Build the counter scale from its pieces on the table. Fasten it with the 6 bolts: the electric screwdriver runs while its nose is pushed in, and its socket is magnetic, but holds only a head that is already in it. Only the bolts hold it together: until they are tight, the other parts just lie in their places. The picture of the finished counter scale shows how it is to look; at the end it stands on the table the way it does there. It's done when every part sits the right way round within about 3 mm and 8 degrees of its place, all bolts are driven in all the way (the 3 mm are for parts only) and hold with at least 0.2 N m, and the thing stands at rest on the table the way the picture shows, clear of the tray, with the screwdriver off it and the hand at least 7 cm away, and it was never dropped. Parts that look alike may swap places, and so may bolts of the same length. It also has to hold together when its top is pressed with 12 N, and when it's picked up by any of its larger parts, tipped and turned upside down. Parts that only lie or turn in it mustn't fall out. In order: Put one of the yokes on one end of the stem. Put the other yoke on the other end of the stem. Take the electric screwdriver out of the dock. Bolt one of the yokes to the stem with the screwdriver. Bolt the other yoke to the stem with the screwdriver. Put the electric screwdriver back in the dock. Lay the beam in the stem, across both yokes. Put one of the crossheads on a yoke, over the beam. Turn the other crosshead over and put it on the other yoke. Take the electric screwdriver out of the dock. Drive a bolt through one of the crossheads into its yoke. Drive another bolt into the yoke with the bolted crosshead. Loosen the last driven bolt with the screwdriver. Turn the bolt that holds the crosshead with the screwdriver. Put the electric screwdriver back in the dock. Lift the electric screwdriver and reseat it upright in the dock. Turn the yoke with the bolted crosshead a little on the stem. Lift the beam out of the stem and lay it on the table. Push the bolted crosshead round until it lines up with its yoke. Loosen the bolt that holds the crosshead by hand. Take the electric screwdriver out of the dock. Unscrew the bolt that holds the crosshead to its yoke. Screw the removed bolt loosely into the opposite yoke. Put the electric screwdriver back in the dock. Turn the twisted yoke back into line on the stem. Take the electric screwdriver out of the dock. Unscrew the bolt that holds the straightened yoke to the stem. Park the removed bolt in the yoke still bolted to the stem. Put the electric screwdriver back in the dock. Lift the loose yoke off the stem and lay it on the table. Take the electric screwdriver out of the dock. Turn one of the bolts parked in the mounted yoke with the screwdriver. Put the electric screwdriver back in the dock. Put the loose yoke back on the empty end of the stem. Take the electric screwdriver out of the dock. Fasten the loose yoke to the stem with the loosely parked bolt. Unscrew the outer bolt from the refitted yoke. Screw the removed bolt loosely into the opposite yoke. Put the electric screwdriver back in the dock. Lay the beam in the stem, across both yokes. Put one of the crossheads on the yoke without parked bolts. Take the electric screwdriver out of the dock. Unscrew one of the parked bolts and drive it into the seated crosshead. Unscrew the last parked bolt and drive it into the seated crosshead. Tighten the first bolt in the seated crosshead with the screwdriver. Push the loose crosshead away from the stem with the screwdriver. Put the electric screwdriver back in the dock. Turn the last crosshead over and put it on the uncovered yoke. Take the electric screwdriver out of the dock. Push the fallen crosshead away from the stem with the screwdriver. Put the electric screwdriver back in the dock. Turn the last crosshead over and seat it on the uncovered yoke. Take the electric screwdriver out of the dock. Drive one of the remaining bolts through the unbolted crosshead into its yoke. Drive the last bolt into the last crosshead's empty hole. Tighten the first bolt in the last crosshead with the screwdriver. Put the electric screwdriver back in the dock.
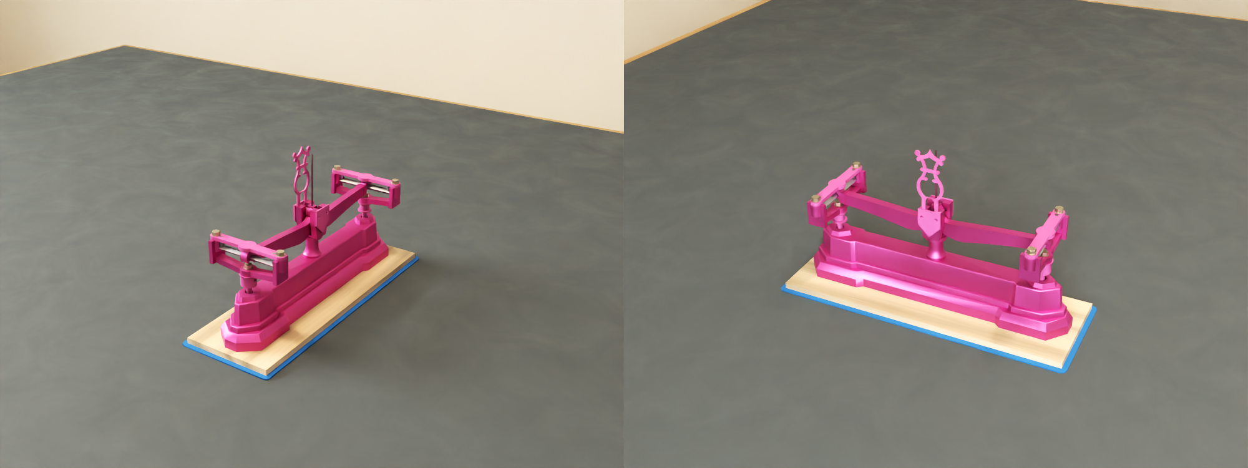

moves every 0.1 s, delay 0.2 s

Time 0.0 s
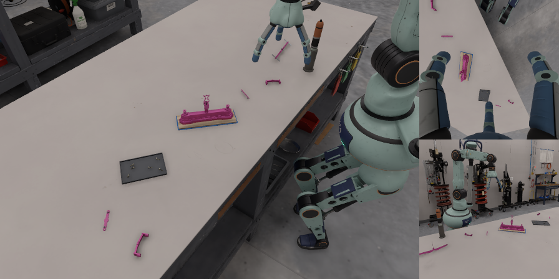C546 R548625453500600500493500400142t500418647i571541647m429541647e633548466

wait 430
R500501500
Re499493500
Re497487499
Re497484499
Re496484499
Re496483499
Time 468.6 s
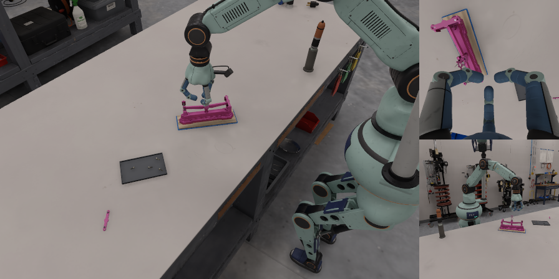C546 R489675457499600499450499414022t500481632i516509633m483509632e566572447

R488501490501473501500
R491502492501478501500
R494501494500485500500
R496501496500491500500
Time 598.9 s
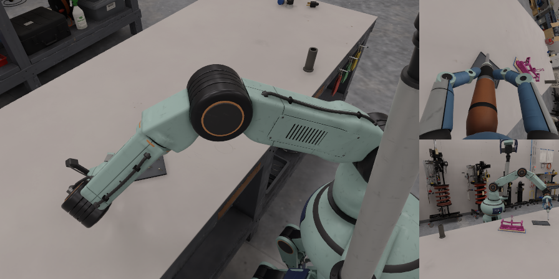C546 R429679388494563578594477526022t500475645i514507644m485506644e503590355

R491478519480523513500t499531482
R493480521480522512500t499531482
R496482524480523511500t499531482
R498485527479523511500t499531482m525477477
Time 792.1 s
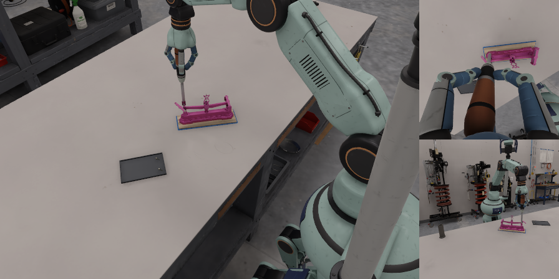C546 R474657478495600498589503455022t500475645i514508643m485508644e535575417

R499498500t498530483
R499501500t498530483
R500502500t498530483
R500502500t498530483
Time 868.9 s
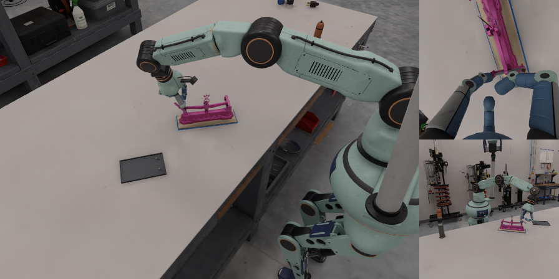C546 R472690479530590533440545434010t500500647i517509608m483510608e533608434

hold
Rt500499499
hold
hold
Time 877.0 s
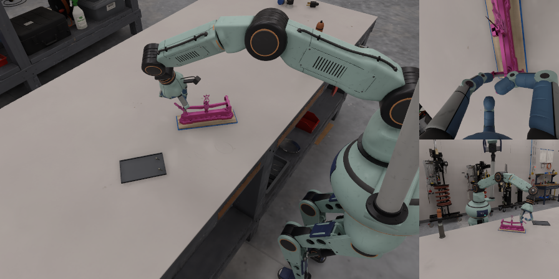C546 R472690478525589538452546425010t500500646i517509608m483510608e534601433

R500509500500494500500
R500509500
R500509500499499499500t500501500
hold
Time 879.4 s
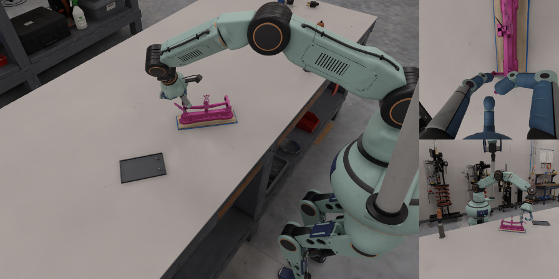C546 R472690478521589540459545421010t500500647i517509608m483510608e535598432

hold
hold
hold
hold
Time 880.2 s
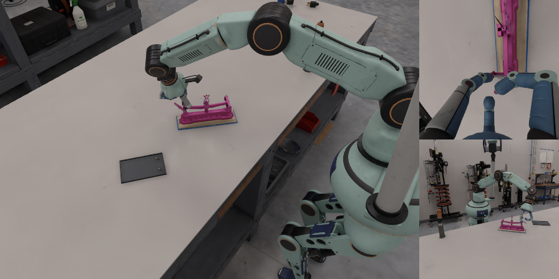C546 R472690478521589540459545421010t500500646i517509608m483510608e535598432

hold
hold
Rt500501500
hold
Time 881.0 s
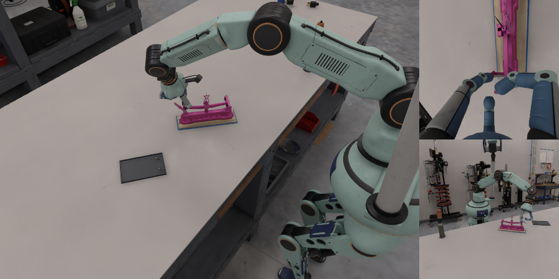C546 R472690478521589540459545421010t500500647i517509608m483510608e535598432

hold
hold
hold
hold
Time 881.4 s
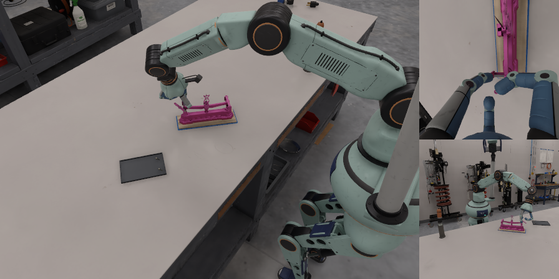C546 R472690478521589540459545421010t500500647i517509608m483510608e535598432

R501510500t500501499
R501513500
R500516501
R500517500
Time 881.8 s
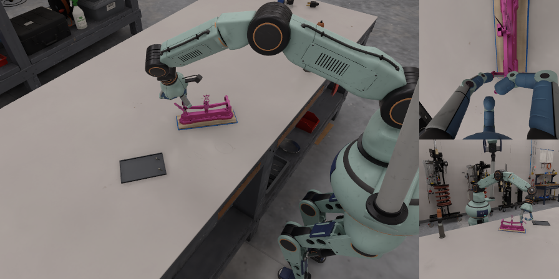C546 R472690478521589540459545421010t500500646i517509608m483510608e535598432

R500519500
R501520500t500502501
R501521501
R501522501
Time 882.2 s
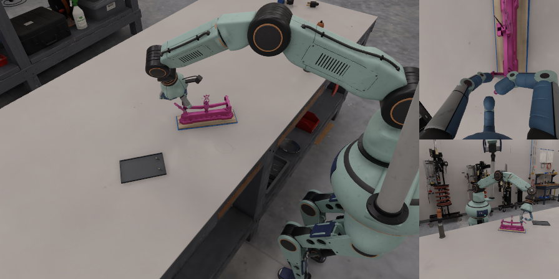C546 R472691478521589541459546421010t500499646i517509608m483510608e535599432

Rt500503501
Rt500504500
hold
Rt500505500
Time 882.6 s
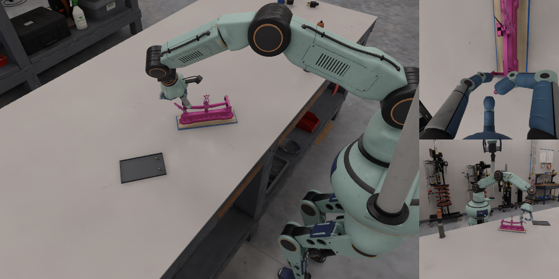C546 R472690478520589541459546421010t500499646i517509608m483510608e535599432

hold
hold
Rt500505499
hold
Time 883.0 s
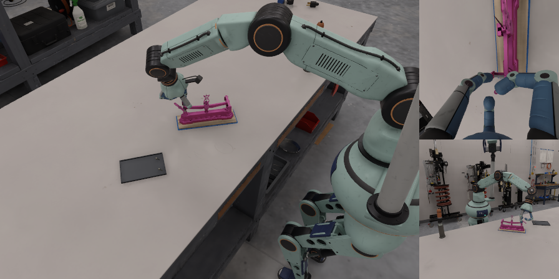C546 R472690478520589541459546421010t500500646i517509608m483510608e535599432

Rt500505499
hold
Rt500505499
hold
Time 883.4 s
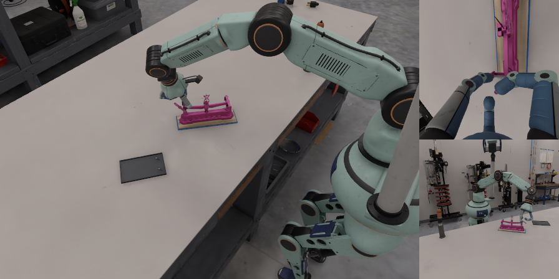C546 R472690478520589541459546421010t500500646i517509608m483510608e535599432

hold
hold
Rt500506499
hold
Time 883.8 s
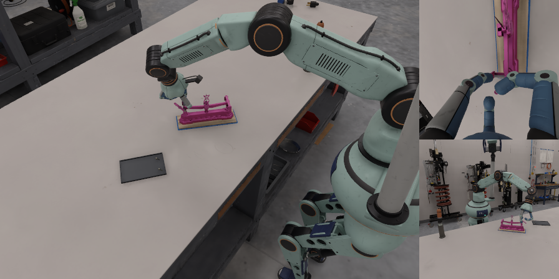C546 R472690478520589541459546421010t500500646i517509608m483510608e535599432

hold
R501523500499498499500t500505498
R501523500499495499500
R501523500498494499500
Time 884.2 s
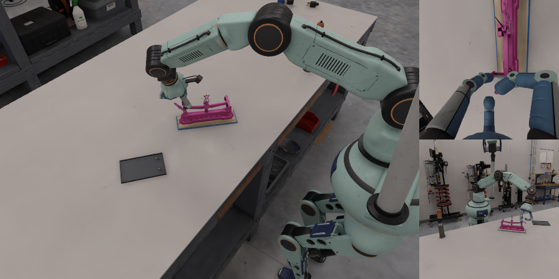C546 R472690478520589541459546421010t500501646i517509608m483510608e535598432

R501523500498494499500
R501523500498494499500
R501523500498494499500t500506499
R501523500498494499500
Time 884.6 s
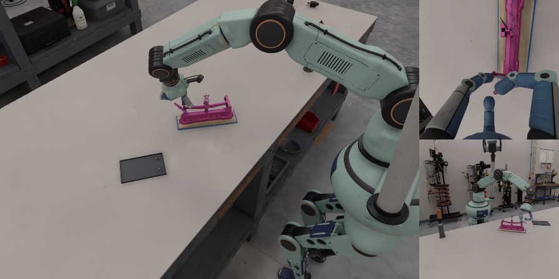C546 R472690478516589543466546418010t500500646i517509608m483510608e536595432

R501523500499494499500
R501523500499494498500t500506498
R501523500498495498500
R501523501498495499500
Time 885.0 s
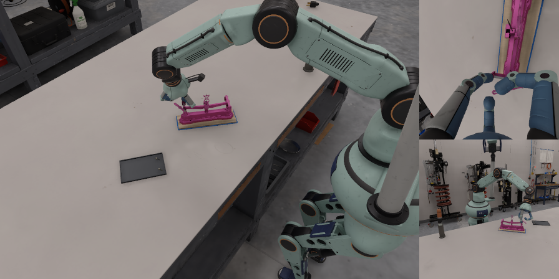C546 R472690478512589545473546416010t500501646i517509608m483510608e537592431

R501523500498494499500
hold
hold
hold
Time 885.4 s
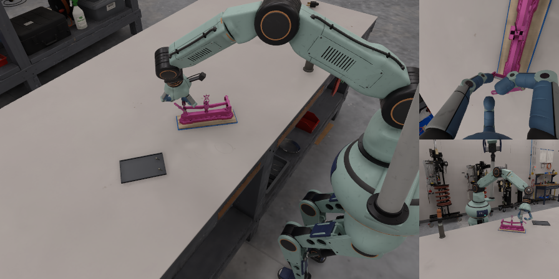C546 R472690478509589545480546413010t500501646i517509608m483510608e538590431

hold
hold
Rt500506499
hold
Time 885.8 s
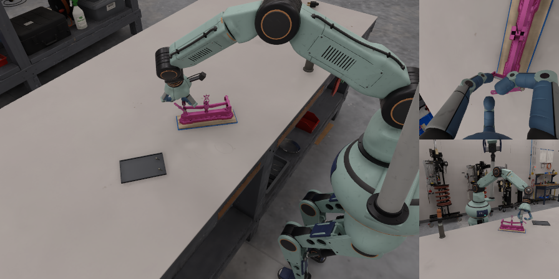C546 R472690478509589545480546413010t500501646i517509608m483510608e538590431

hold
hold
hold
hold
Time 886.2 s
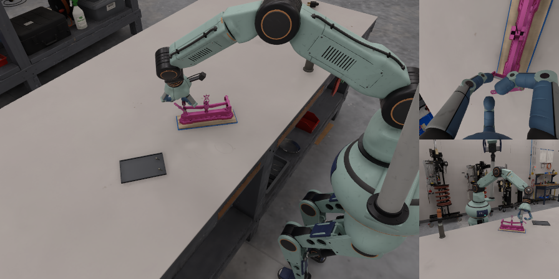C546 R472690478509589545480546413010t500500646i517509608m483510608e538590431

hold
hold
hold
Rt500507498
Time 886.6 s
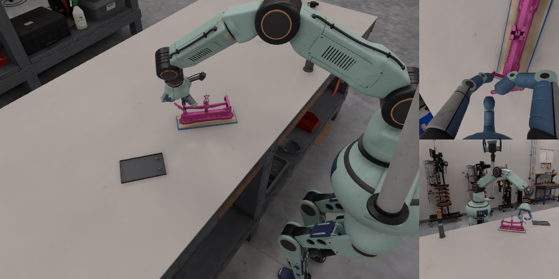C546 R472690478509589545480546413010t500500646i517509608m483510608e538590431

hold
hold
hold
hold
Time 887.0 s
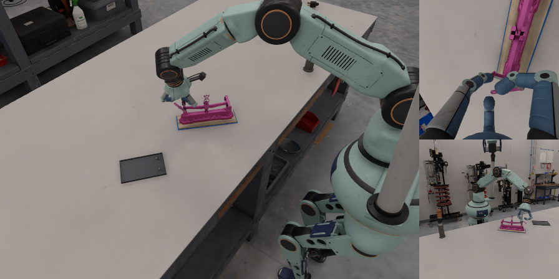C546 R472690478509589545480546413010t500501646i517509608m483510608e538590431

Rt500506498
hold
hold
hold
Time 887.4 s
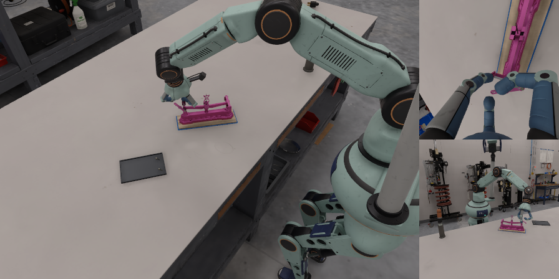C546 R472690478509589545480546413010t500501646i517509608m483510608e538590431

hold
hold
hold
hold
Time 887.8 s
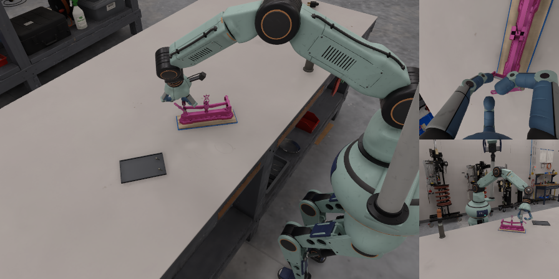C546 R472690478509589545480546413010t500501646i517509608m483510608e538590431

hold
hold
hold
hold
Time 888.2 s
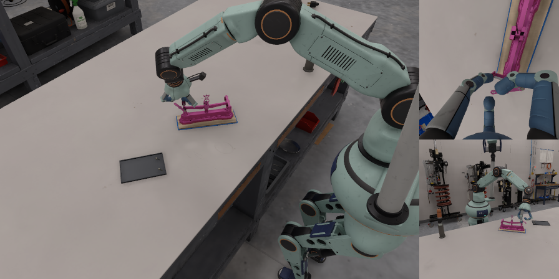C546 R472690478509589545480546413010t500501646i517509608m483510608e538590431

hold
hold
Rt500505498
hold
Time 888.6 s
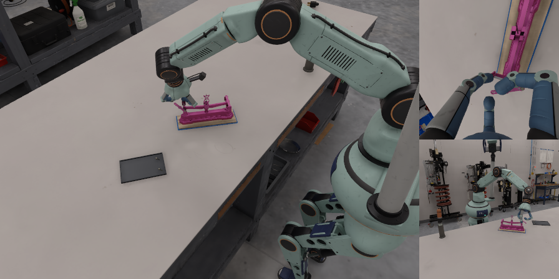C546 R472690478509589545480546413010t500501646i517509608m483510608e538590431

hold
Rt500506498
hold
hold
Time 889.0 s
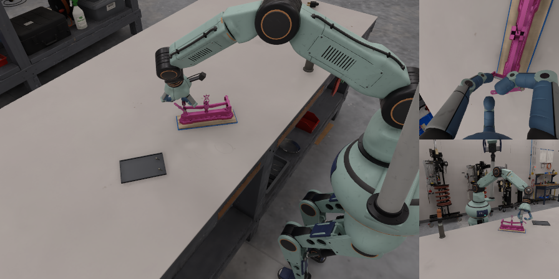C546 R472690478509589545480546413010t500500646i517509608m483510608e538590431

R501522500498499499500
R501522500499492499500t500507498
R502522500499485498500
R502522500498483498500
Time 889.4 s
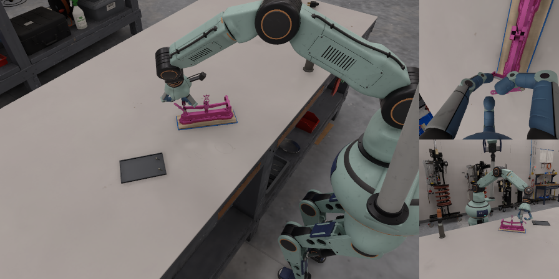C546 R472690478508589545482546413010t500501645i517509608m483510608e539589431

R502522500498483498500
R501522500499488498500
R501522499t500506499
hold
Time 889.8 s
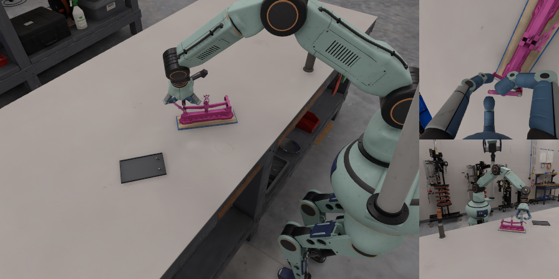C546 R473690479497589546504546411010t500501645i517509608m483510608e542584432

hold
Rt500505499
hold
hold
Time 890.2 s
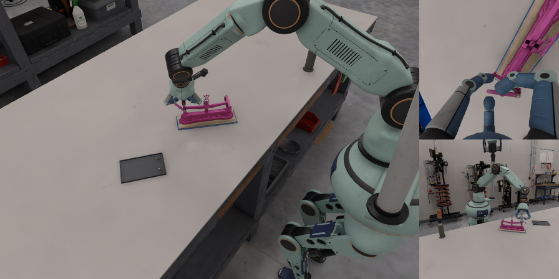C546 R473690478496588546505547412010t500501646i517509608m483510608e542584431

hold
R501522500
R501520500
R501517500
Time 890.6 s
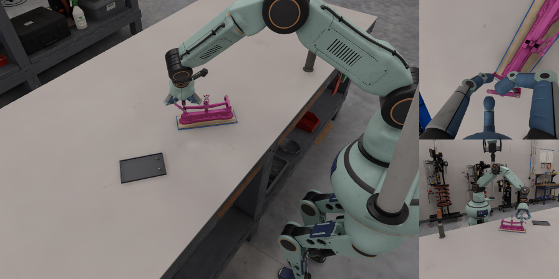C546 R473690478496588546505547412010t500501646i517509608m483510608e542584431

R501513501t500505499
R501509501
R501505500t500504499
R501501500t500503499
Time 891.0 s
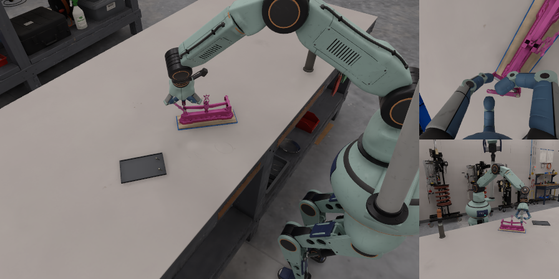C546 R472690478497589546505546411011t500502646i517509608m483510608e542583432

R501497500
R501495500499500500500t500503498
R500494499t500503498
R500496500t500497501
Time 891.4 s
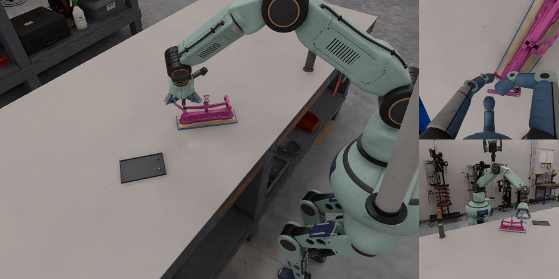C546 R473689478497589545506545411012t500504646i517509608m483510608e543582432

R499498500t500495502
hold
hold
hold
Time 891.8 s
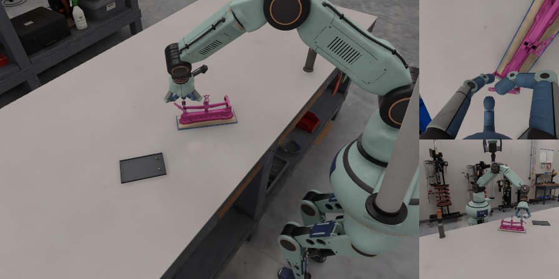C546 R473687478497589545506545411011t500501646i517509608m483510608e543581432

hold
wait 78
R500498500
R500494500
R500490500500502501500
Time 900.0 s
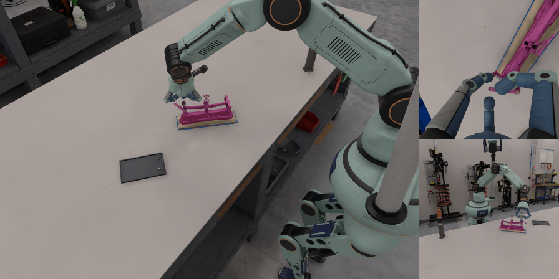C546 R473687478497589545506545411010t500500647i517509608m483510608e543581432

R501488500499506503500
R501488500498512505500
R500489501497518507500
R499491501495524510500
